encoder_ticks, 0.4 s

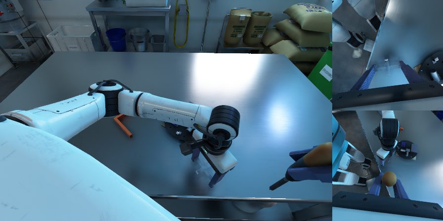R joints 104 58 -97 117 -65 66 146, 399 -116 1009, 0 50 -87, 100 0 0, 34. L joints 60 22 -79 105 -117 96 -130, 381 49 799, 0 0 -100, 49 87 0, 88. Torso joints 357. Base. Head 33 48. Camera 137 43 1325, 57 37 -74, 54 -84 0
3235,2703,946,3379,1314,2796,3704,34,2731,2302,1145,3247,717,3135,564,88,357,0,0,2048,2420,2588

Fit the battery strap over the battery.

3236,2703,947,3379,1315,2798,3704,0,2781,2303,1181,3281,780,3190,587,78,357,0,0,2048,2419,2588
